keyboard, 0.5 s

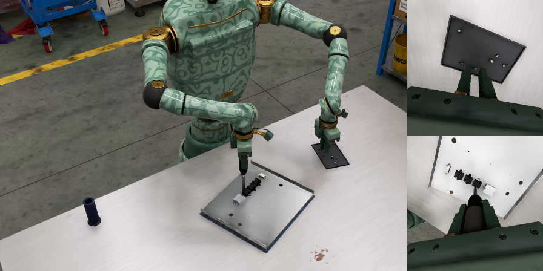R 75 1210 1295, 0 100 1, 0 1 -100, 29. L 404 1342 1493, 0 100 0, 35 0 -94, 15. Base. Camera 1380, -4 64 77, 100 5 0

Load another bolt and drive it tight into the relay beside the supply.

R> f5 w1 x29
